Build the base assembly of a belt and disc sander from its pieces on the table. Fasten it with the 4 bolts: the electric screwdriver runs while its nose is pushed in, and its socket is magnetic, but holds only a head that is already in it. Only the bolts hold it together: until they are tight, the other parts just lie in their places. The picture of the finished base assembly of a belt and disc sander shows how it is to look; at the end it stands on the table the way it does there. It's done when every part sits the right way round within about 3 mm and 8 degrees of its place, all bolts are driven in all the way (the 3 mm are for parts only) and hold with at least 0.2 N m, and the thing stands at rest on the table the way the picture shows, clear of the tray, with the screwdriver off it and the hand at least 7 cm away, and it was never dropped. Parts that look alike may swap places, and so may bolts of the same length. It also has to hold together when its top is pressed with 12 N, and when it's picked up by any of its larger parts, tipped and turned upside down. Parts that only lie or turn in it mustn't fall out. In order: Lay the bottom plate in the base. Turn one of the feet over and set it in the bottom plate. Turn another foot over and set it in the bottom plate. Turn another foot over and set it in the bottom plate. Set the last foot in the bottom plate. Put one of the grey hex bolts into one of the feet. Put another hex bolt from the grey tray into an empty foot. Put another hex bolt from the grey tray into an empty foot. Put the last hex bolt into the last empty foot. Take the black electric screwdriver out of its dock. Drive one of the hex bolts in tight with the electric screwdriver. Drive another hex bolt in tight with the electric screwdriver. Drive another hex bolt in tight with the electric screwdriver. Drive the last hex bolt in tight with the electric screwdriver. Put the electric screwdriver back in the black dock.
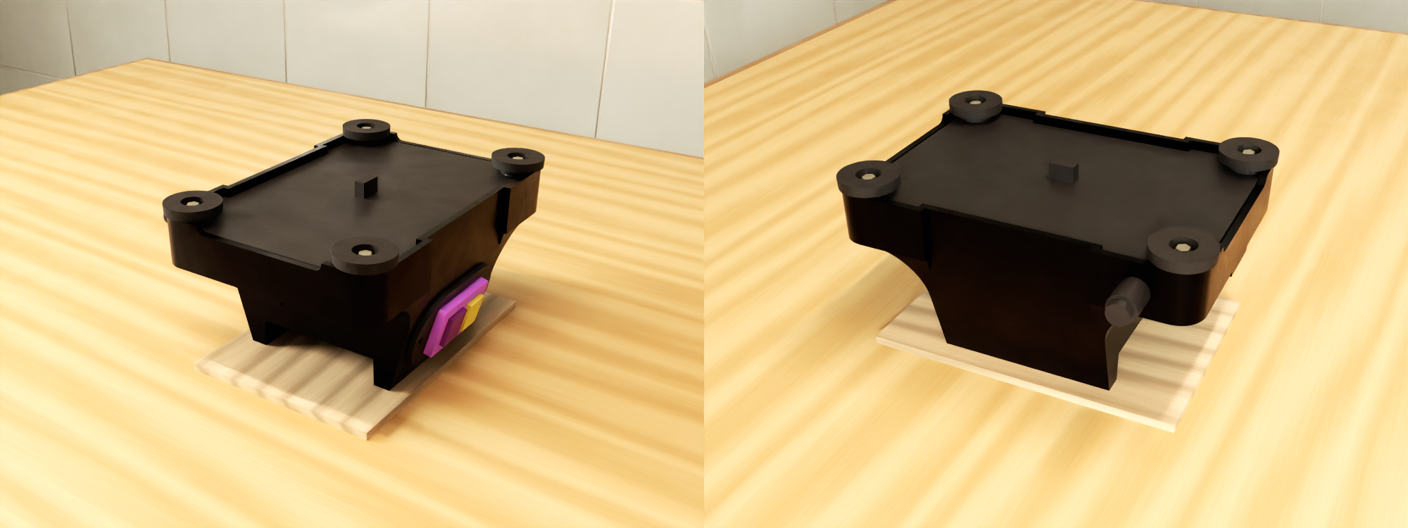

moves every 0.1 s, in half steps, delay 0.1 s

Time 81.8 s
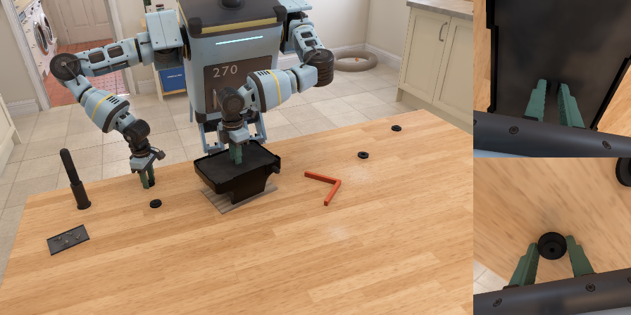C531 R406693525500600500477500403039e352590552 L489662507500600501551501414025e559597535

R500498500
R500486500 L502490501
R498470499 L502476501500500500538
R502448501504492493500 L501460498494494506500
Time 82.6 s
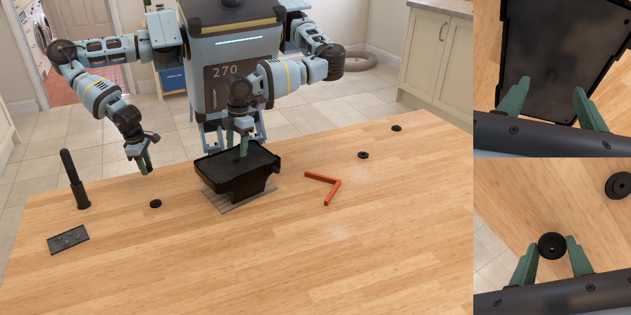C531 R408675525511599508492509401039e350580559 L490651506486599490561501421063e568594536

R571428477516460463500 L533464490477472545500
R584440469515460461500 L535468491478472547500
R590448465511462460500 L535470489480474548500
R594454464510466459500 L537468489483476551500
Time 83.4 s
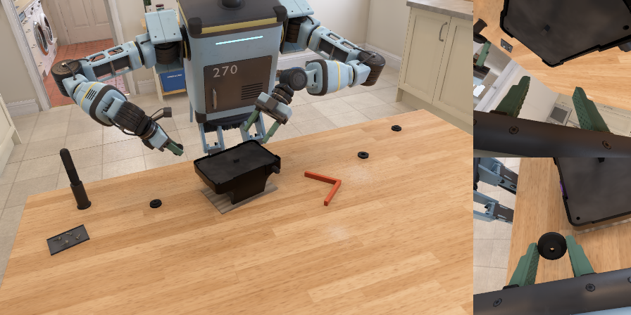C531 R444650512550577540553510416039e357592541 L506636502436559450575534444063e607610562

R595460462499474451500 L543464491489486558500
R594462464499476451500 L541466491490490556500
R594460464498478451500 L537466489491492552500e520522555
R592462463496480450500 L518472483494494544500
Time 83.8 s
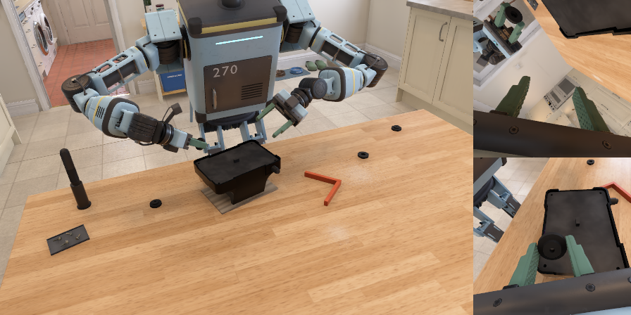C531 R464641504565556552568488428039e369601527 L515629500424526440561558446063e616619579

R593462462496482450500e573542453 L498482480494496538500
R593460462494486449500 L487490481495498528500
R593456462492488447500 L488496485497498520500
R589460467494490449500 L492498493498500512500
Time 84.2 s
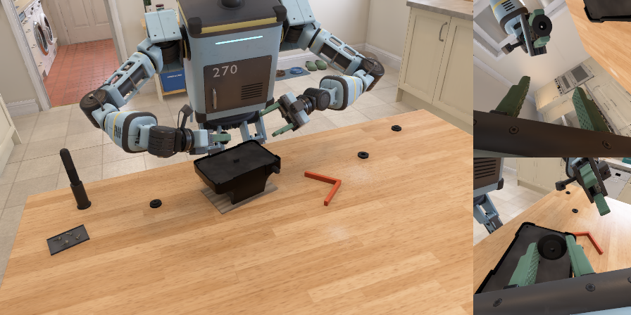C531 R485633496574531559567459438039e385611516 L514625497422504438547569445063e615624583

R586464470495494452500e585538472 L496500499499500504500
R577470479493496458500e577538484
R563478489495498465500
R544486502496500473500e546538507
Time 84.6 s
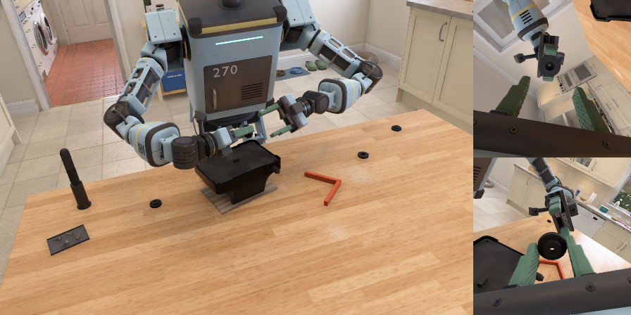C531 R502625490578508562552436444039e403620511 L514625496422501438544571445063e613626582

R528492511497502482500
R513496511499502491500
R505500504499500496500
hold
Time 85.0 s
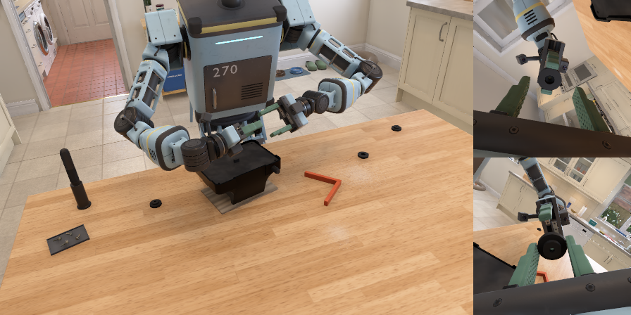C531 R507623492579500562543429444039e410626512 L514625496422501438544570445063e613626582

hold
hold
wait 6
L499500497500500500492
L490498492
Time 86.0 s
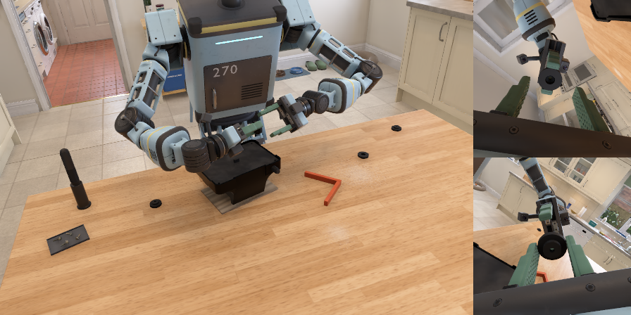C531 R507624492578499562543429445039e410626512 L514625496422501438544570445063e613626582

L480496485
L473496480
L473496478
L479498482
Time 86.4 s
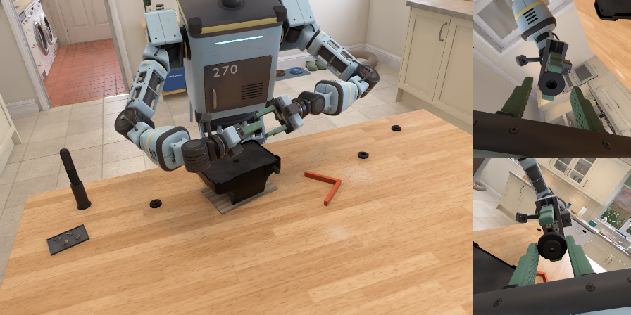C531 R507624492578499562543429445039e410626512 L509624493422501438544571445055e610628579

L484500486
hold
hold
hold
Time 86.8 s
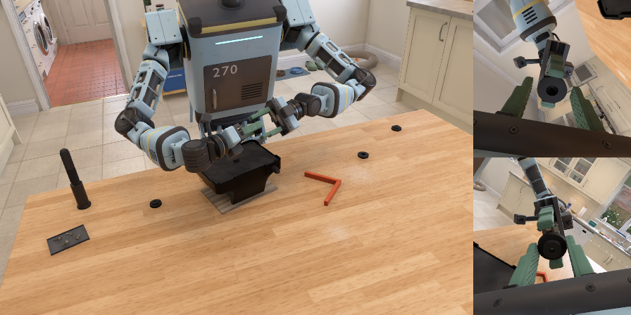C531 R507624492578499562543429445039e410626512 L506624491422501438544570445055e606630576

L500498500500500500460
L500498500500500500460
L500500500500500500460
R500500500 L500500500500500500460
hold
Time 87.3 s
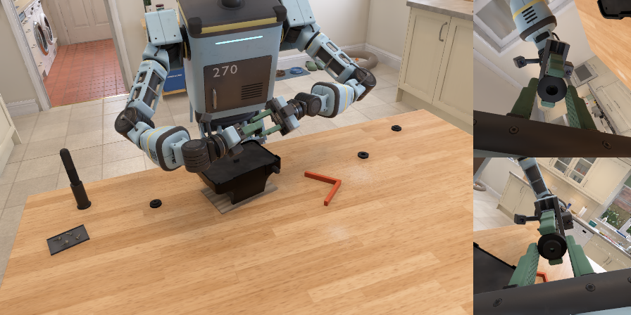C531 R507624492578499562543429445039e410626512 L506624491422501438545570445040e606631576

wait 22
R500500500500500500517
hold
hold
hold
R498500499 L501500503
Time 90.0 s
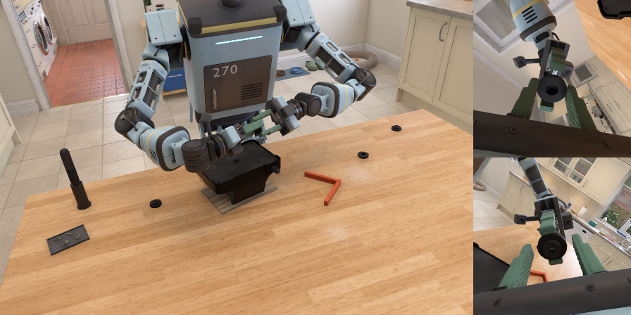C531 R507624492578499562543429445056e410626512 L506624491422501438545570445040e606631576

R487500489 L513500511
R473504480497500503506 L526502517505500497500
R453510476489500513500 L525512519517500487500e530472510
R438520477482500521500 L518522516532500475500
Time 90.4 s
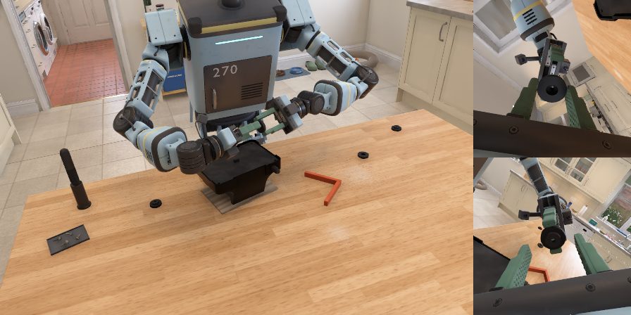C531 R503624489578502562545429446062e409625512 L510625493422504438546571447040e609629578

R420536486475500530500 L513532517542498468500
R411550500472498533500 L511540516546496465500
R408556509471498535500 L511544516546494463500e500458462
R409558514471500535500 L511544518547494461500
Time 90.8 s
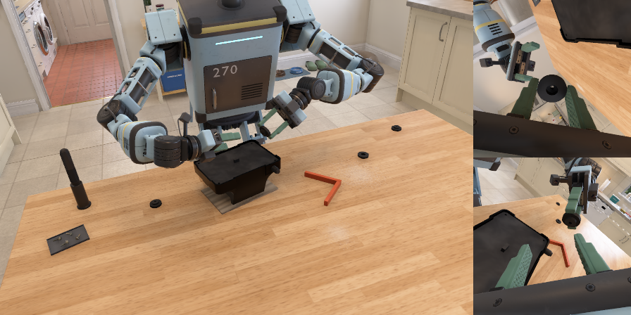C531 R486633487575531559560432459062e398619513 L513632497429541443564571471040e612622576

R409556514470500534500e427462528 L513544519547492461500
R409556514469498536500 L515544520545490460500
R407552513471498537500 L515540518543490460500
R405556513471498535500 L515542518544488458500
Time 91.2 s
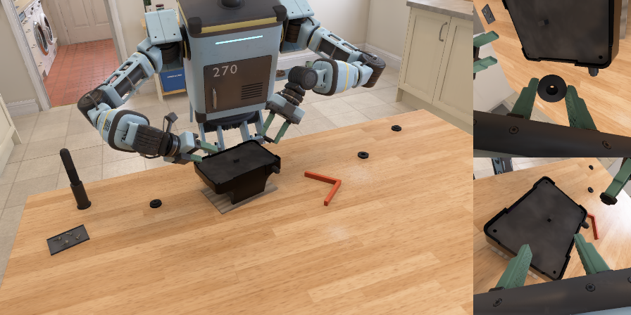C531 R466645490562561549577442474062e382612519 L516641501449575459583555497040e609613566

R404556510471498535500 L514540515544486458500
R404554510471498535500 L513540513542486457500
R406550511471498535500 L513536511537488458500
R406552511471498537500 L511534510534488461500
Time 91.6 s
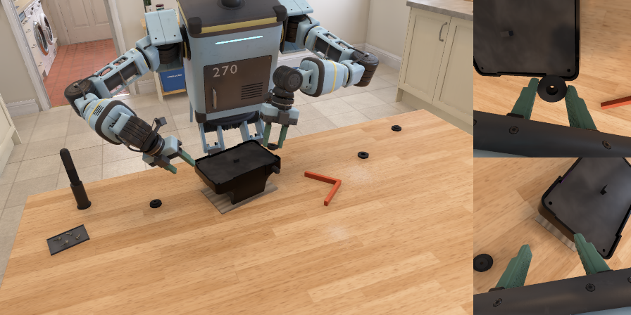C531 R446657492543584534590460485062e370605528 L519650504479596483595524520040e598607553

R406552511471500537500 L510530508527490469500e449482462
R408552511471500535500 L507528504518492477500
R419554509474498533500 L504524501508496488500
R435556506475498530500 L499522502
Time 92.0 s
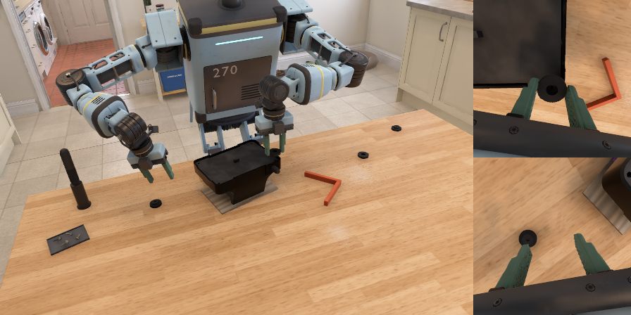C531 R425669494519597514598482492062e361599537 L521656505500600500596500529040e587604545

R457556502479498525500 L500516500500500500500
R475552498485500520500e503508497 L500506500
R491542497492500512500
R497528497496500505500
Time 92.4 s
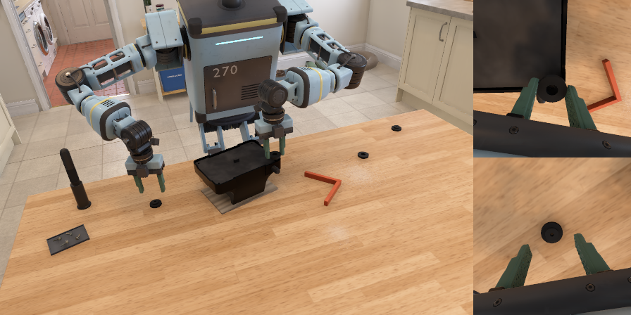C531 R417680495502600501600499494062e359599540 L521658506501600500596499529040e586605545

R500514500
hold
hold
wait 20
L497504501
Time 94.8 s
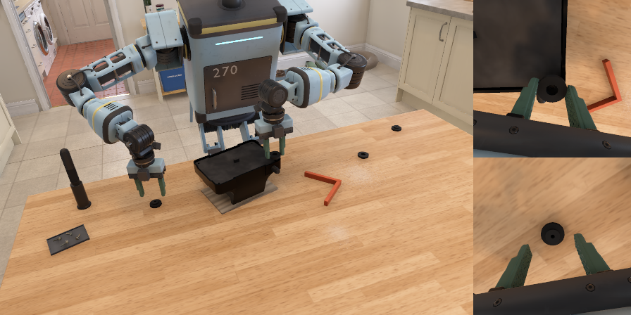C531 R417683494500600500600500494062e360601539 L521658506501600500596499529040e587605545

L497508501
L497510501
L500508500
L500506500
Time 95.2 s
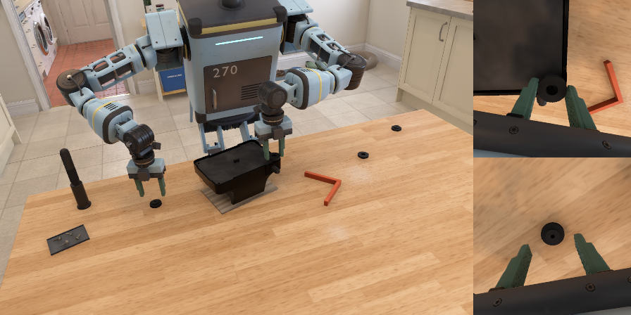C531 R417683494500600500600500494062e360601539 L520660506501600500596499529040e586606545

L502504501
L502502501
L504502499
L503506499
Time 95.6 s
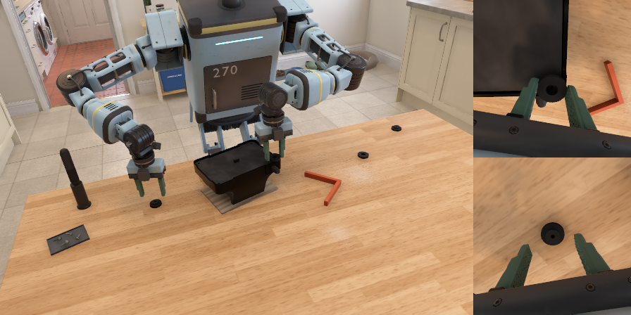C531 R417683494500600500600500494062e360601539 L521661506501600500596499529040e586606545

L502508501
L500500500
hold
hold
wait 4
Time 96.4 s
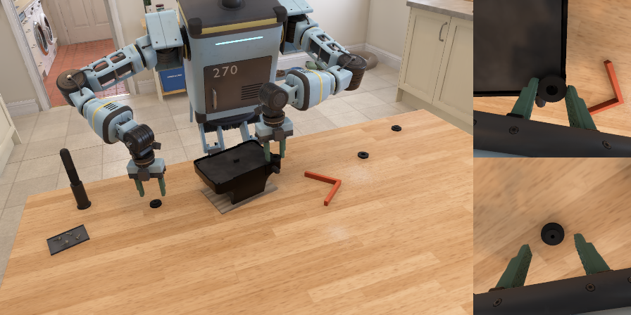C531 R417683494500600500600500494062e360601539 L521661506501600500596499529040e587606545

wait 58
R500506500500500500492
R500518500
R500530500
R500538500
R502538501
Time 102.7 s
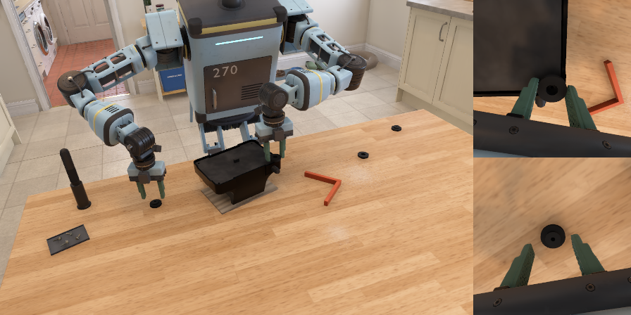C531 R417686494500600500600500494054e361602538 L521661506501600500596499529040e587606545

R500530500
R500518500
hold
hold
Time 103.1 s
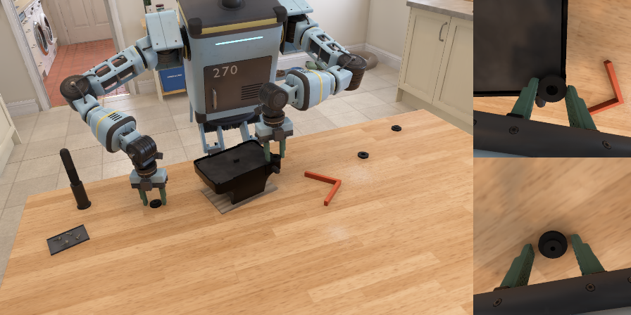C531 R417693494501600500600499494054e362605538 L521661506501600500596499529040e587606545

R500500500500500500460
R500500500500500500460
R500500500500500500460
R500500500500500500490
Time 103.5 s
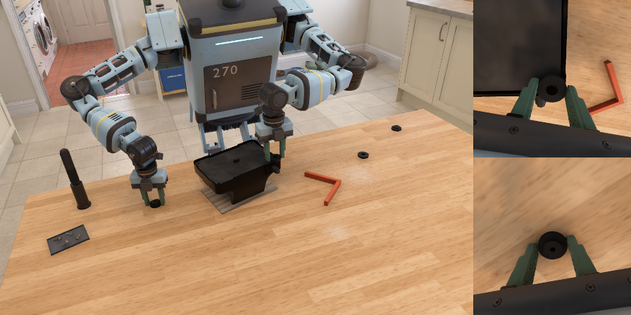C531 R417693494501600500600499494040e362605538 L521661506501600500596499529040e587606545

R500500500500500500490
R500500500500500500490
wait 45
L500500500500500500515
L500500500500500500512
hold
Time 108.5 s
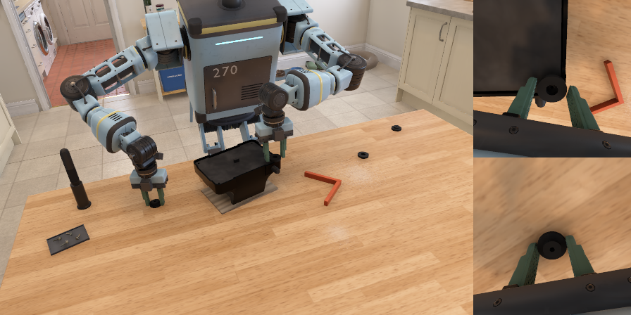C531 R417693494501600500600499494039e362605538 L521661506501600500596499529052e587606545

hold
hold
R498488499 L500488500
R498470499 L500474500500500500511
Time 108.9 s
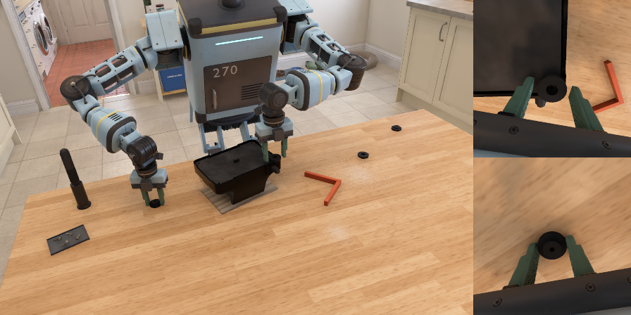C531 R417693495501600500600499494039e362605538 L521661506501600500596499529052e587606545

R503446499499504491500 L498464499501506509500
R507426498499510478500 L494462498501516522500
R518412497500518468500 L493460496501526534500
R534404499501522460500 L494462492500532544500
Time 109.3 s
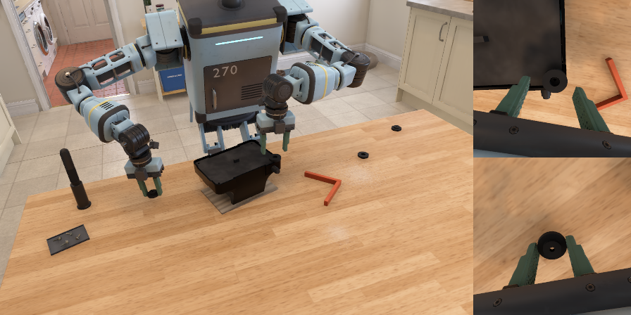C531 R418680494511599499599489489039e358599541 L520653505490600501597509521063e589604546

R556408498502522456500 L496464486496536549500
R575418496503522454500 L499464483491536552500
R592430497505522453500 L500466481489534553500
R600440498508520452500 L501466479487532552500
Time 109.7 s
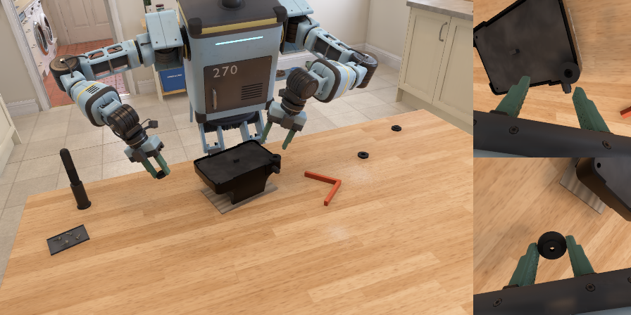C531 R431661493541591496587459473039e354590546 L519645502456589504589545494063e597608552

R606444498508518452500 L501466477482530553500
R605446495509518454500 L502466475480528552500
R605448495511518453500 L501464477476526553500
R605452495513516454500e520528473 L501464477474522552500
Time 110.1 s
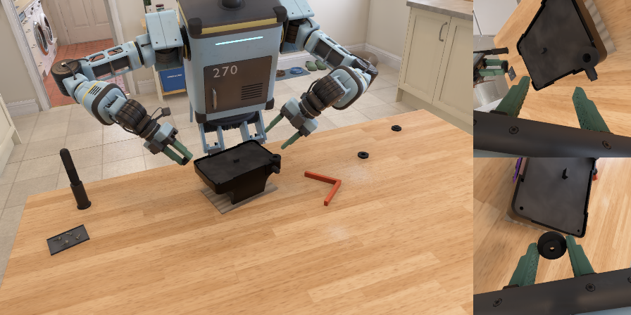C531 R454648493569572494564435458039e356593544 L520638497426567507562572469063e600615557

R604454497513514454500 L501464477474520552500
R606452500514514452500 L501462477471518554500
R604454499516512453500 L496468480472514552500
R602448496516510453500 L489468482471510549500
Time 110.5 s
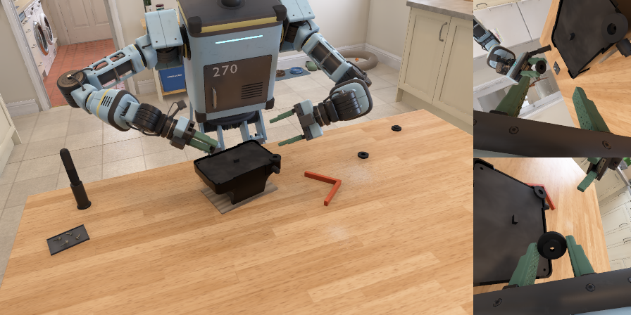C531 R477638493589545492534424445039e361601537 L520630492407534509525581447063e595623560

R599450495517508455500e548562463 L482476490473506542500
R592452495517506457500 L477486499480502535500
R579460497515504463500 L480492502485500527500
R564470498511502468500 L487494502487500519500
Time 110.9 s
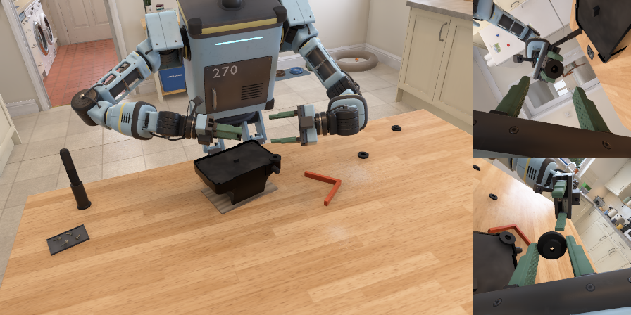C531 R497628491598515491506425434039e372615530 L516626491401507509499574433063e588631560

R549484499508502477500
R534492499505502485500 L498500499499500504500
R520496498503500491500
hold
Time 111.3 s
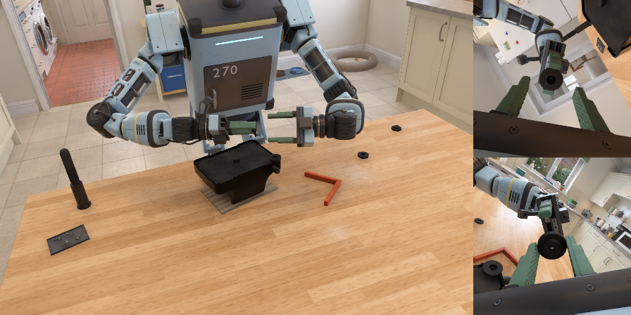C531 R507624491600500490493429430039e381627529 L515625491400501509494570429063e586634560

hold
hold
hold
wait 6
L498500499500500500492
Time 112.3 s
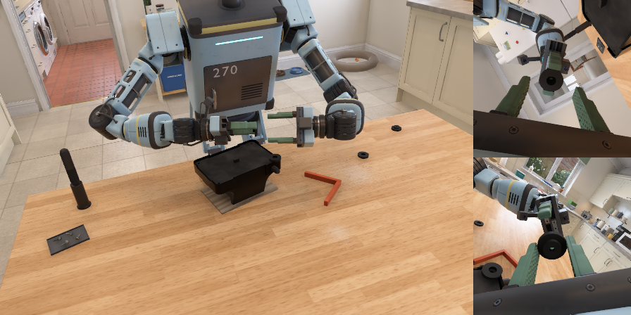C531 R507624491600500491493429430039e383629529 L515625491400501509494571429063e585634560

L489498501
L478496501
L468498500
L464498501
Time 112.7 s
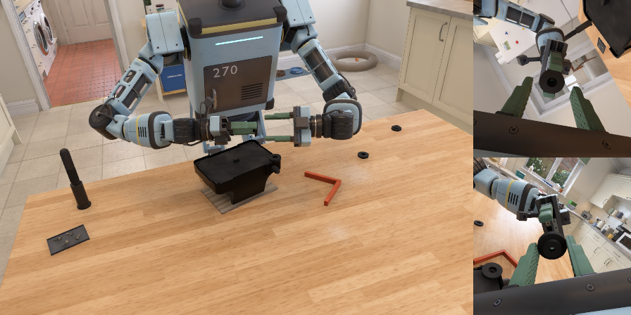C531 R507624491600500491493429430039e383629529 L512625491400501509494571429055e585634560

L468498500
L478500501
L487500500
hold
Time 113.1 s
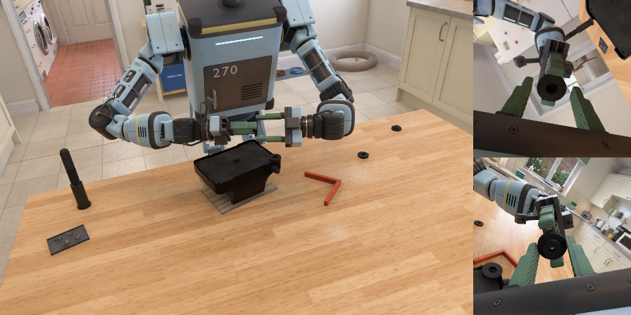C531 R507624491600500491493429430039e383629529 L506625491400501509494571429055e582635559

hold
L502500501500500500460
L502500501500500500460
L500500500500500500460
L500500500500500500460
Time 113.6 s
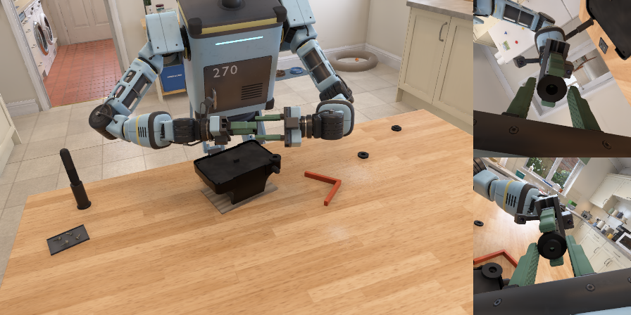C531 R507624491600500490493429430039e383629529 L506624491400501509494571429040e582635559

hold
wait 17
R500500500500500500517
hold
hold
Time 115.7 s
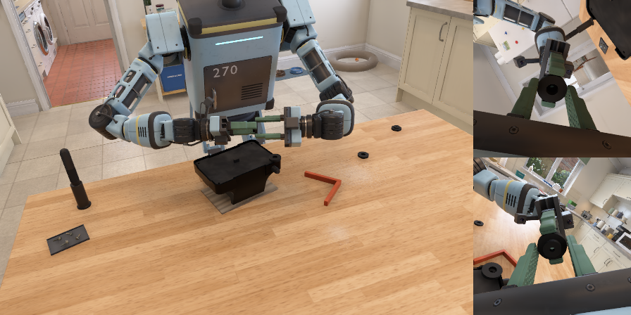C531 R507624491600500490493429430049e383629529 L506624491400501509494571429039e582635559

hold
hold
R491500501 L513500500
R480500504 L527498503499500497500
R465498505 L523492520493500483500
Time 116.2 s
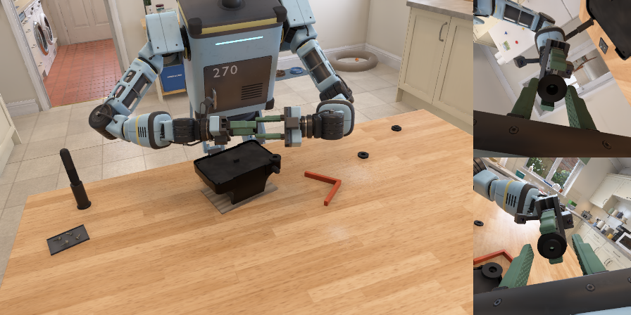C531 R506624491600500490493429430056e382629530 L506624491400501509494571429039e582635559

R452498505e465492530 L509482543484502465500
R450494504 L492476561477504454500
R458490505 L483474568475506447500
R470488502 L480486573476508446500
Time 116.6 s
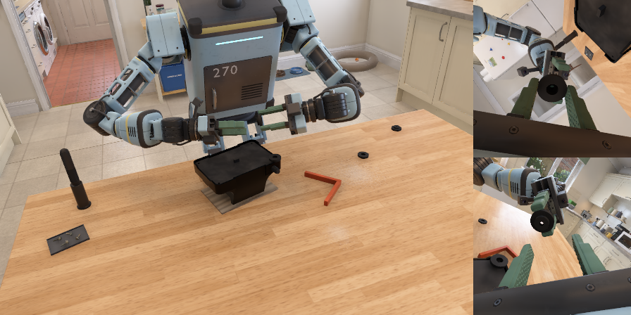C531 R497624492600500490493429430056e375627536 L509621499403524509508563422039e592630561

R480490502 L480500573476510446500
R491494501 L482524572477512444500
L485544569479514442500
R500500500 L487562563481516443500
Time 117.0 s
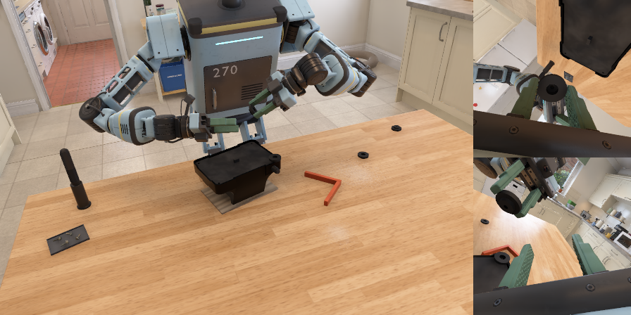C531 R493622493600500490493429430056e372626538 L505621514422562507524540412039e600617558

L489570558482518446500
L493574552483518444500
L499576548486518442500
L500574544489520446500
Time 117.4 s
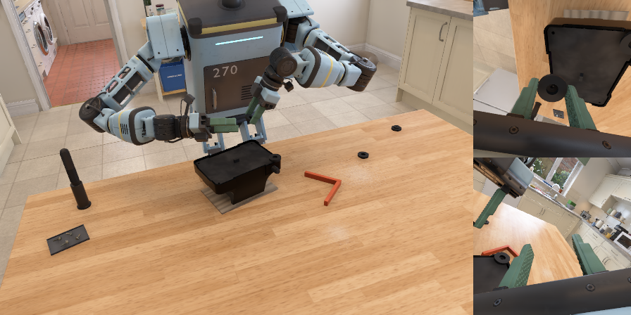C531 R493622493600500490493429430056e372626538 L502636527455589504525517405039e595610552

L500570538490520448500
L502562524492516455500
L505552510495512465500
L503542503498508480500
